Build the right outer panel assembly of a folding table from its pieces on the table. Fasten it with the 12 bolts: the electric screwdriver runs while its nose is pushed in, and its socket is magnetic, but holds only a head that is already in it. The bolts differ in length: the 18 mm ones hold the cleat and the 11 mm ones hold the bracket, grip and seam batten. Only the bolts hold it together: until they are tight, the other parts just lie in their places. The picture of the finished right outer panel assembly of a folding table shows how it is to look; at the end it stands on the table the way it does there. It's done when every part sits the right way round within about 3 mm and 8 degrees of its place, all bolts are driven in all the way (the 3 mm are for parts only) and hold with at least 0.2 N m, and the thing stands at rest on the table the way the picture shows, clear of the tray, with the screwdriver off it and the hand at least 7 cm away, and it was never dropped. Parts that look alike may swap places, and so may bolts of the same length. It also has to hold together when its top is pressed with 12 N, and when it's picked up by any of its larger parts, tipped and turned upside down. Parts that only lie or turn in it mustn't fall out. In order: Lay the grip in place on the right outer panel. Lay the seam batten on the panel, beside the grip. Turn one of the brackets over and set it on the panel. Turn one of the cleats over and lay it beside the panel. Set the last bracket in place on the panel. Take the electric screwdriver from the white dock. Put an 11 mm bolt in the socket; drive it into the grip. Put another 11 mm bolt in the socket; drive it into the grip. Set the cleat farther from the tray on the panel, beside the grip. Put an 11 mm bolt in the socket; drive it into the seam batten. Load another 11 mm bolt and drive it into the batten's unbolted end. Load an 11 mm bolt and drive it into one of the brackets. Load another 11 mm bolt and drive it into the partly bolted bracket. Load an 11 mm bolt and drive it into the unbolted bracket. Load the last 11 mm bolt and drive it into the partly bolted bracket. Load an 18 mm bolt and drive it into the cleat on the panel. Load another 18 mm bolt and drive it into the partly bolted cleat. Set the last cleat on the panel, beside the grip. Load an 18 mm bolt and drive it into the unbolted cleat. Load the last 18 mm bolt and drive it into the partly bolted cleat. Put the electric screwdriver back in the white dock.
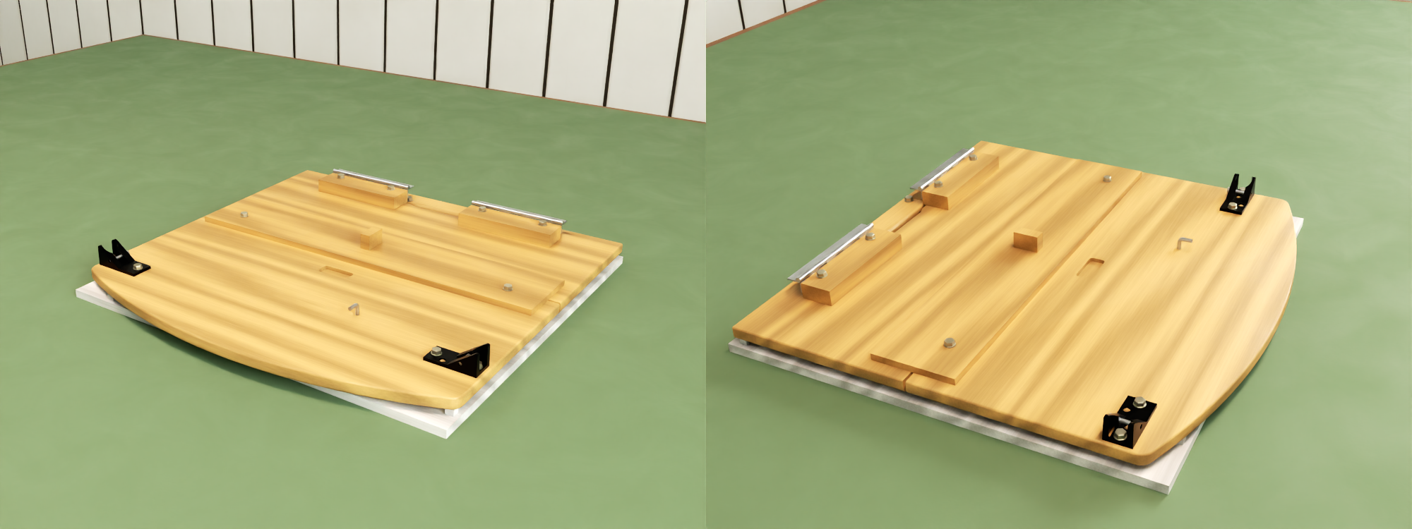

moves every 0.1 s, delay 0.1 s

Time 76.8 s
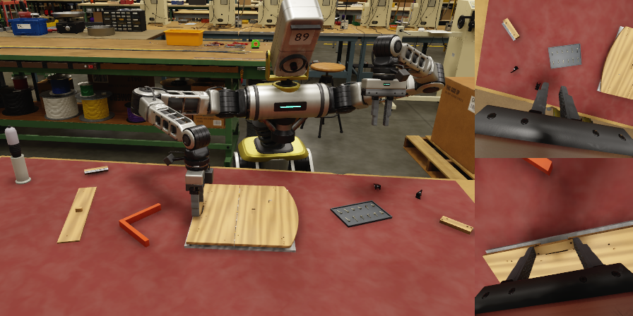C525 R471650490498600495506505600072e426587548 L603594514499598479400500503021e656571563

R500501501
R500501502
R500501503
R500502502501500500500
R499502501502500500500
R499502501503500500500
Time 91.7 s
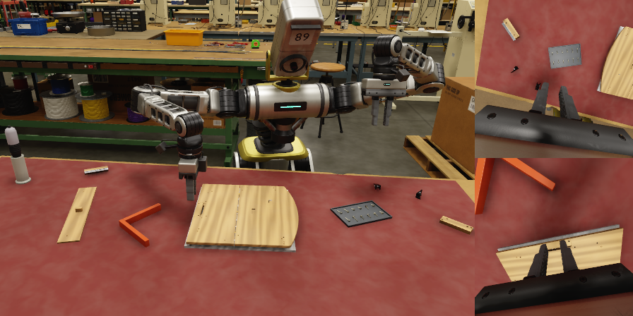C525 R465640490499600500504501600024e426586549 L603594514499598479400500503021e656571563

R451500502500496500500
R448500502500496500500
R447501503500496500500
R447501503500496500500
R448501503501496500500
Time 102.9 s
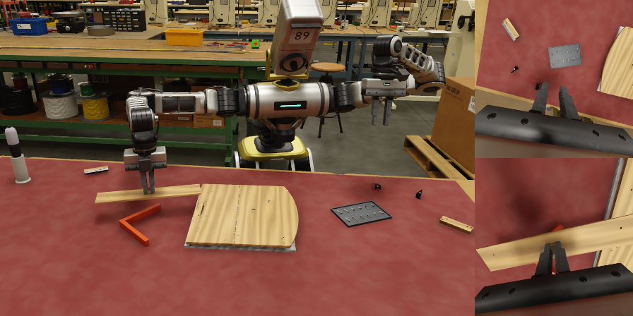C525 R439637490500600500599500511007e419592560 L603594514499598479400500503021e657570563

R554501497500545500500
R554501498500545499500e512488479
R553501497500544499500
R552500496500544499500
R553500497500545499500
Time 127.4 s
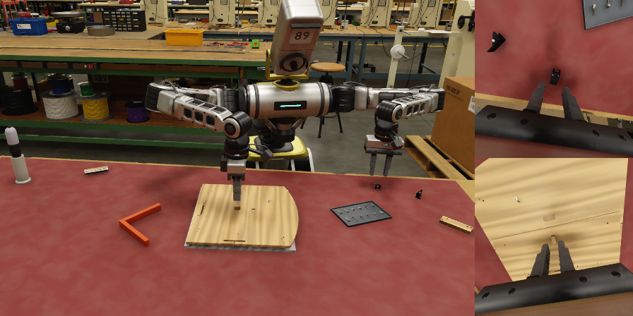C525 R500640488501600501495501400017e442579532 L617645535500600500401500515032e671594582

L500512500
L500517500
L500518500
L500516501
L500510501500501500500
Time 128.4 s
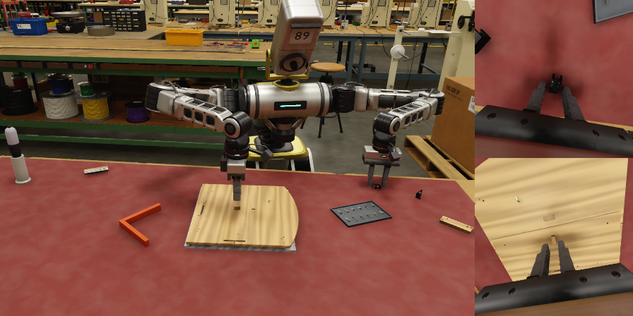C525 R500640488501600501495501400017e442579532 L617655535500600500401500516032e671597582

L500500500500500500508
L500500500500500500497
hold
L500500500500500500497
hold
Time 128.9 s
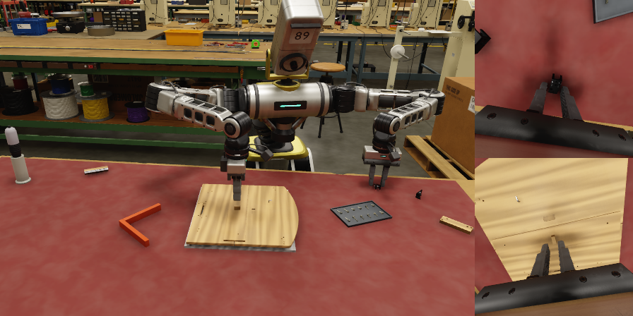C525 R500640488501600501495501400017e442579532 L617655535500600500401500516026e671597582

L500500500500500500497
hold
L500500500500500500497
hold
L500500500500500500497
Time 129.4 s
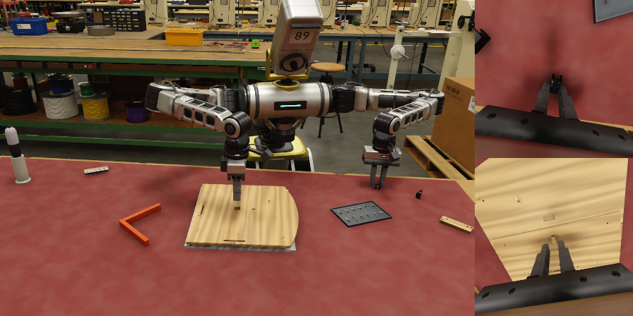C525 R500640488501600501495501400017e442579532 L617655535500600500401500516018e671597582

hold
hold
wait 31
R500500500500500500516 L500500500500500500492
R501498500 L500499500500500500492
R503495500499499498500 L500497500500500500492
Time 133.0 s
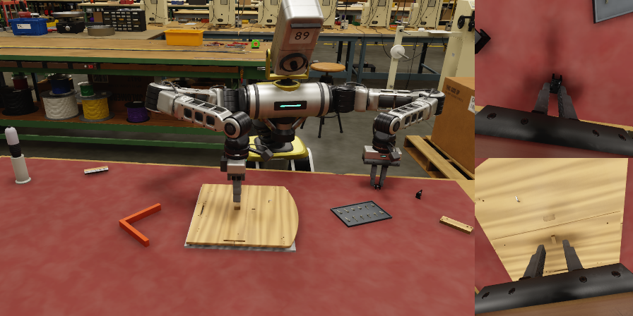C525 R500640488501600501495501400033e442579532 L617655535500600500401500516017e671597582

R509485501499497492500 L500489500
R515474503498494486500 L500480500500499500500
R521463505497492482500e490496512 L499470500500498501500e499488500
R525456506497490478500 L498466499501494502500
R526450505496490476500 L493467495501484505500
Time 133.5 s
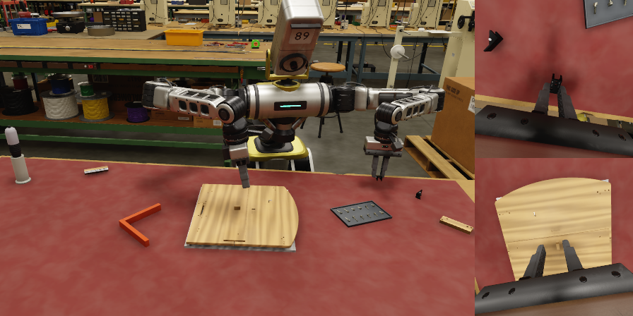C525 R507626490523597498504497400033e439578535 L616645535499600500401499514016e671594582

R526449504494490476500 L487472490501474509500
R526448504493490476500 L482477488502466512500
R527447505493491476500 L480481487504462514500
R526448505492492476500 L479482486506459515500
R525449505491492477500 L479480485508457516500e498494497
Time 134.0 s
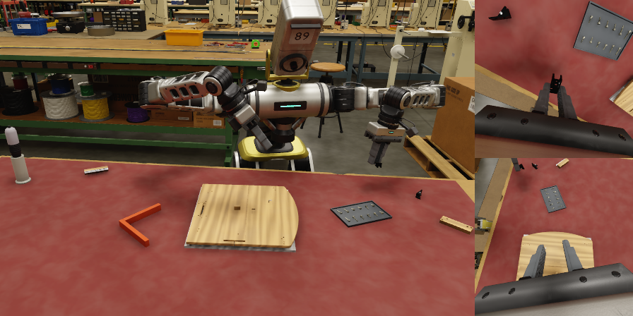C525 R521598493563577496518481403033e435579539 L608631529480598498411481458016e670591580

R523449505491493477500e498500502 L478479485511457517500
R523449505491493476500 L478479485514458518500
R522449505490494477500 L478480485516459518500
R521454504490496479500 L479480485518460518500
R516465504493497484500 L479479485521461518500
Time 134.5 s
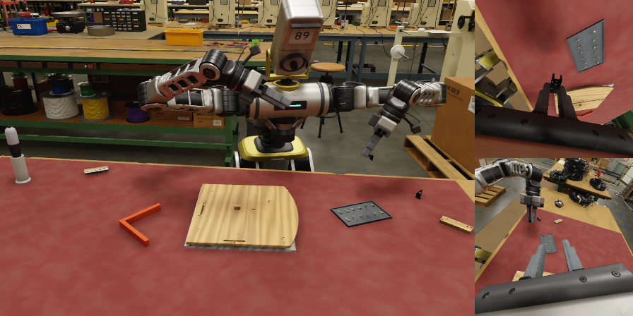C525 R534571496590543495516457411033e434580539 L596620521452588494476480405016e669588577

R509479503496498490500 L478478484523463518500
R504490501498500495500 L478478484526464518500e496494493
L479478485527466519500
L479477487529468519500
L479477487531470520500
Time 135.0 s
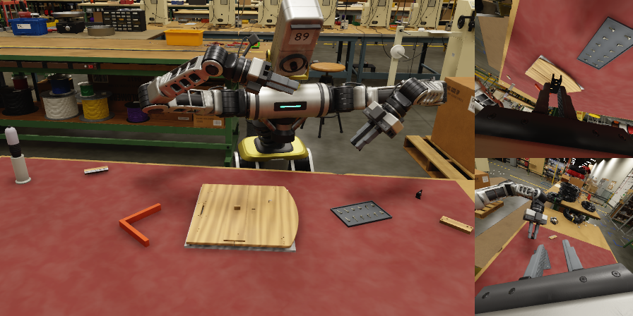C525 R537563497595531495512450414033e435581538 L585608513429570491540529413016e667586574

L479477486533471520500
L480477485535474520500
L480477485536476520500e494493491
L480478486537478519500
L480478487536481519500
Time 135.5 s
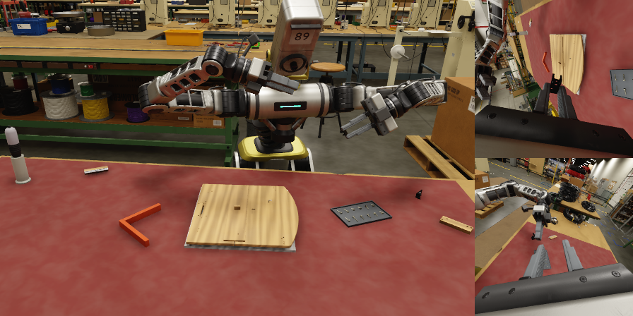C525 R537563497595531495512450414033e435581538 L574596505412546489547585476016e665584569

L481479486536484519500
L481478486538487519500
L481477486540488520500
L481476487541490521500
L483477487541493520500
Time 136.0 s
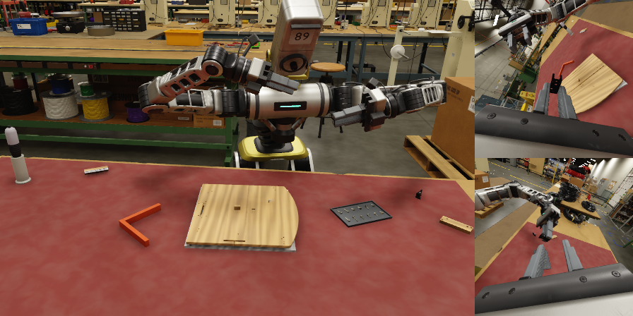C525 R537563497595531495512450414033e435581538 L564584497403520487511586549016e660583562

R501500500 L486480488535496517500e491498488
R504500500 L489484490528497514500
R511503500 L493491494517498509500
R518507500 L497496498508500504500
R525509498
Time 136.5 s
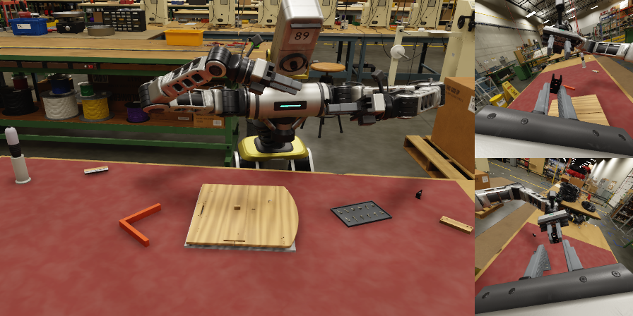C525 R540564497595531495512450414033e436580537 L557575492401501486488551585016e656583556

R529509498
R527509498
R522507498
R513504499 L500500500
R505502499
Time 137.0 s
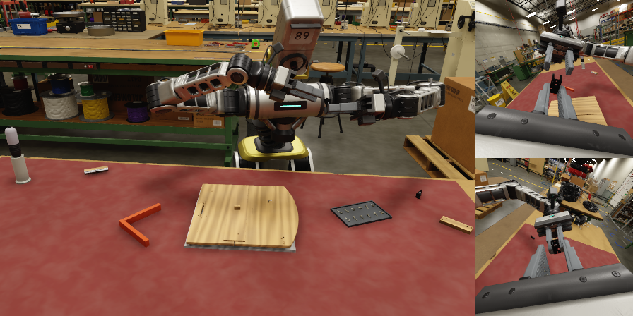C525 R554568496595531495512450414033e443579531 L557575492401500486489550586016e656583556

R501501500
hold
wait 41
R501500500
R503501500
R507502500
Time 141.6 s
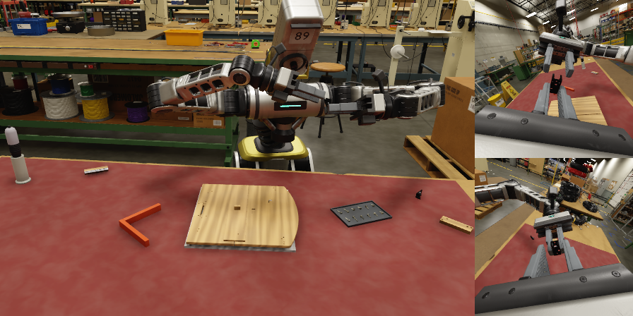C525 R555568496595531495512450414033e444578530 L557575492401501487489550586016e656583556

R510502500
R510502500
R508502500
R505502500
hold
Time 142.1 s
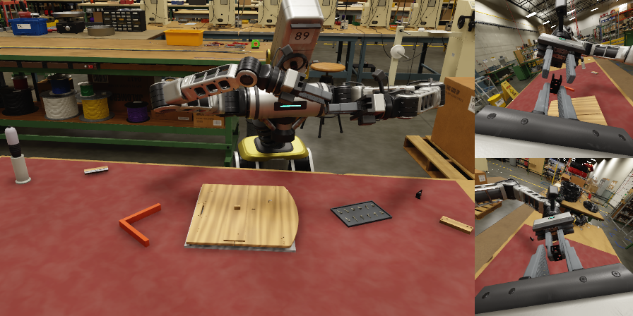C525 R559569496595531495512450414033e446578529 L558575492401501486489550586016e656583556

hold
R500500500500500500497
R500500500500500500508
R500500500500500500497
hold
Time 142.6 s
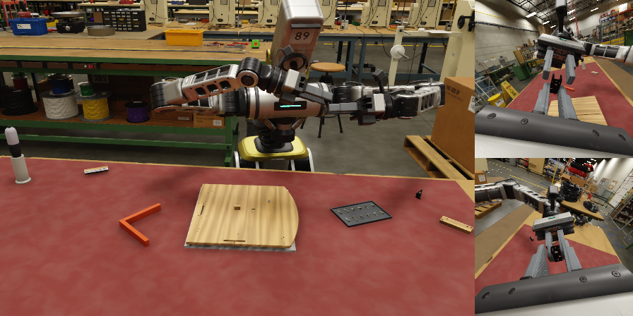C525 R559570496595531495512450414029e447577529 L558575492401501487489550586016e656583556

R500500500500500500497
hold
R500500500500500500497
hold
R500500500500500500497
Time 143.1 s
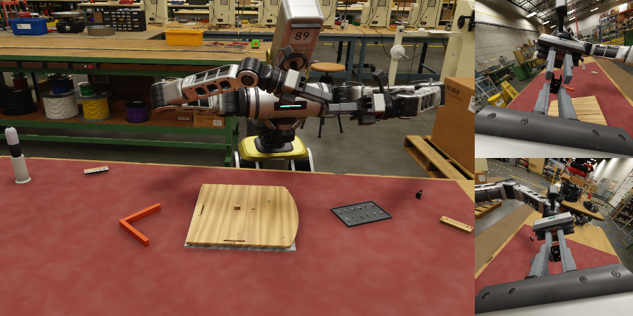C525 R559570496595531495512450414021e447577529 L558575492401501487489550586016e656583556

hold
R500500501500500500497
hold
R500500501500500500497
hold
hold
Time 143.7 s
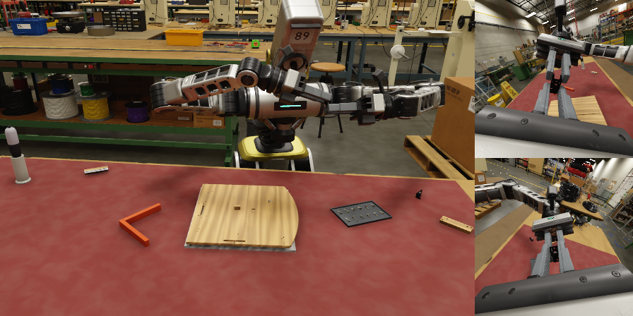C525 R559569496595531494511450414016e446577529 L557575492401501487489550586016e656583556

R500501500500499500496
R500501501500499500508
hold
hold
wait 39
R500500500500500501490 L500500499500499501515
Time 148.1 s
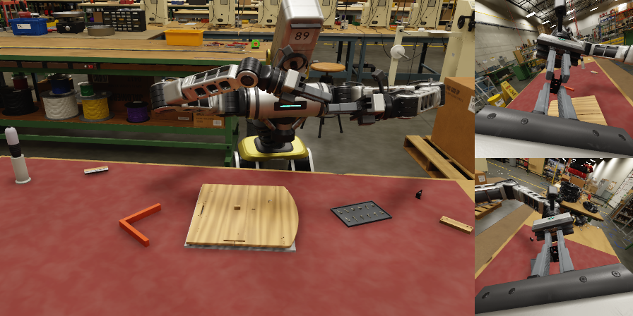C525 R559569496595530495511450414016e446578529 L557575492401501487489550586016e656583556

L500500499500499501514
R500500500 L500500500
R500500500
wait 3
L504500500
L510501500
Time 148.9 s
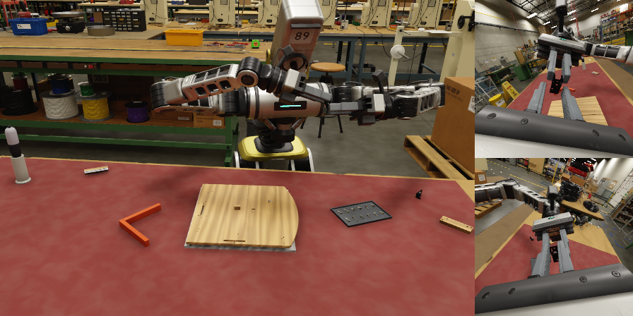C525 R559569496595531495512450414015e447577529 L558575492401500486488550586030e656583556

L519501501
L526501503
L528500504
L523500504
R499501500 L514500502499500499500
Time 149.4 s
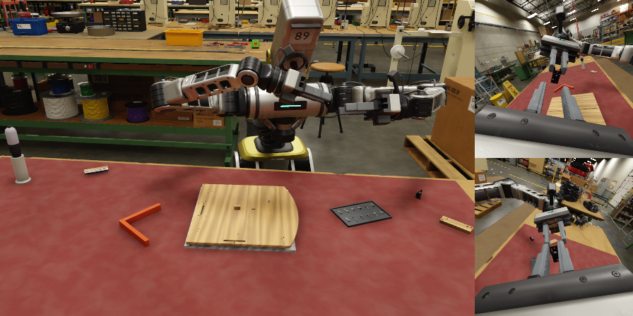C525 R559569496595531495512450414015e447577529 L569575494401500486488550586030e661585561

R498503501499499501500 L506501501498500498500
R495513505496498507500e497495505 L503502502490500495500
R491525511492496513500 L504504503480500491500
R486536517488493519500 L506505505470501485500e502493506
R483545520485490524500 L507506506462503481500
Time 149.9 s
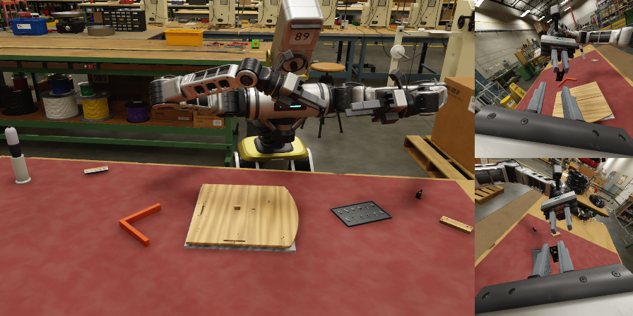C525 R556577499590543496522445420015e445576530 L573577495401507485494568573030e662585564

R480550521485488527500 L508507507459505479500
R480552522486487528500 L509508507458506478500
R479551521487485527500 L509507506459509478500
R479550521489483527500 L509508506460512478500e501493505
R478549521491482527500 L510508506461514477500
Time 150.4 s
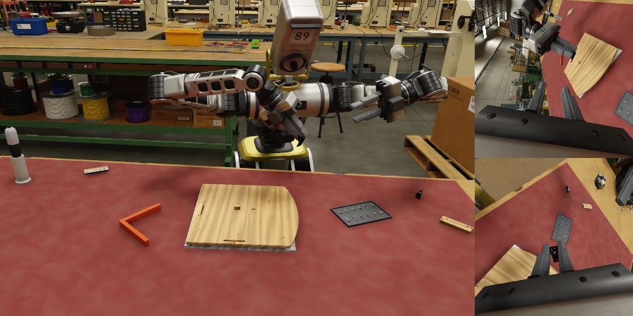C525 R545604510561579498566448446015e444573532 L578581498408534481534594505030e664582568

R477548522492481527500 L510507507462516477500
R477547522494481527500 L510507507463519476500
R477546521496480526500e521493490 L511508506465521476500
R479544519498482523500 L511508507466523476500e498494501
R483542515499485519500 L511507507468525476500
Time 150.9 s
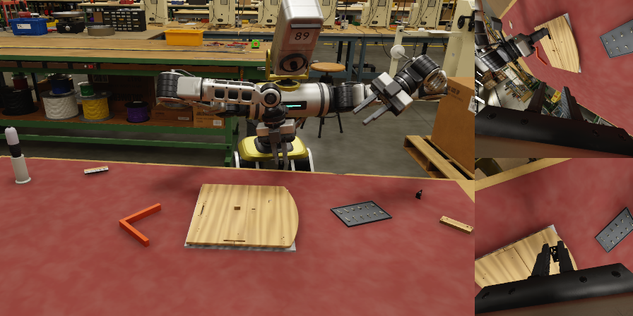C525 R533630522516599501597484482015e451570528 L583585502422559478557550434030e664579570

R489536510500490513500 L510506507470527475500
R495529505500495506500 L511506507471528475500
R498518502500498502500 L511506508473531475500
R500509500 L512506507475532475500
L512506506477534475500e496493497
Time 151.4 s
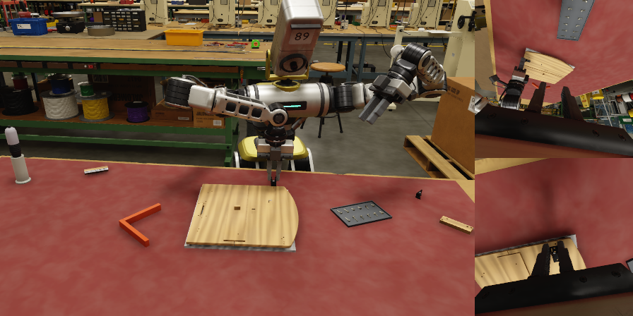C525 R529645525500600501600500495015e459573523 L589588506443579476518484403030e663577569

L511506507479535475500
L511506507482536475500
L512506506484537475500
L513505506487538475500e494493495
L512505507489539475500
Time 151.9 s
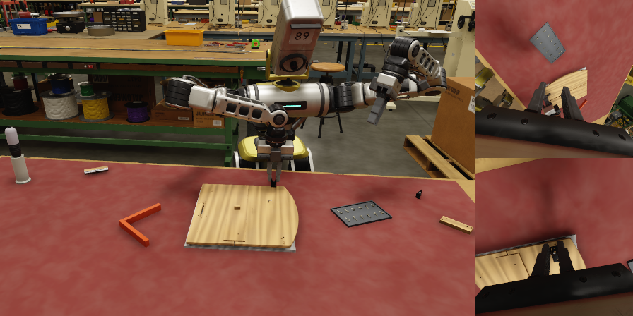C525 R529645525500600501600500495015e459573523 L596591510468592477443461427030e660574567

L512505508491540475500
L512505507494540475500
L510504506497536478500
L508504506499530482500e496495497
L506503504499521488500
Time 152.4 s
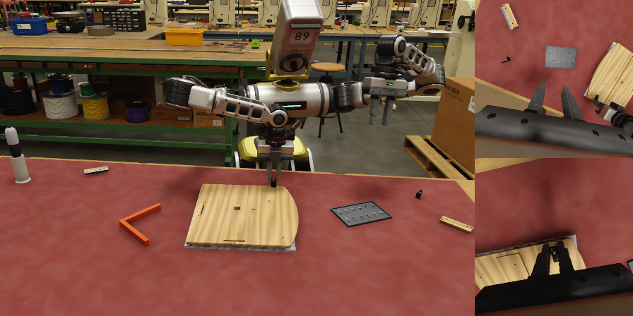C525 R529645525500600501600500495015e459573523 L602594513494598479401492489030e657572563

L503501502500510494500e499495503
L501501501500503498500
hold
hold
hold
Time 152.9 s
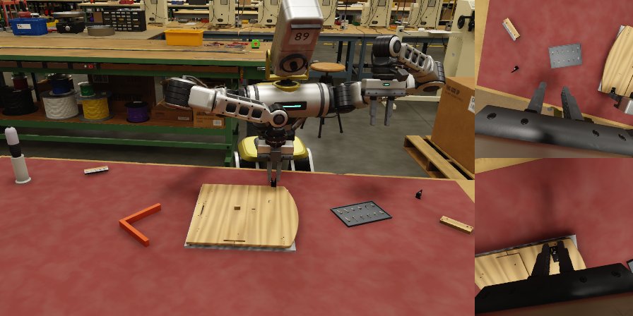C525 R529645525500600501600500495015e459573523 L603594514500598479400500503030e657570564

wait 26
R500501500
R500502500
R500505500499500501500
R501508500
R501508500
R500507499
